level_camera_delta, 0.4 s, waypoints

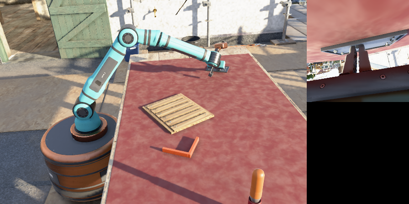R 393 814 1845, 31 63 72, -92 0 39, 6. Base. Camera 832, -4 49 87, 100 8 0

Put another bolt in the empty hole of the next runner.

R494488486497500502494 B500500500
